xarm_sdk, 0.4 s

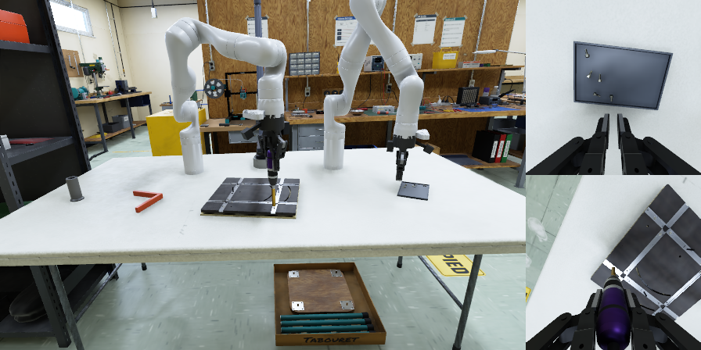R 522 44 175, 0 0 -100, -86 -51 0, 31. L 345 513 60, 0 -2 -100, 92 -39 1, 11. Camera 1373 41 430, -94 -3 -33, -2 100 -4
right.set_servo_cartesian([522.5, 43.6, 174.6, -180.0, -0.3, -59.1])
right.set_gripper_position(307)
left.set_servo_cartesian([344.5, 513.4, 60.3, 179.5, 0.8, 67.3])
left.set_gripper_position(110)

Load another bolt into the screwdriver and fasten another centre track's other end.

right.set_servo_cartesian([522.5, 43.7, 175.6, -179.9, -0.3, -59.1])
right.set_gripper_position(210)
left.set_servo_cartesian([344.1, 520.3, 47.0, 179.9, -0.2, 68.1])
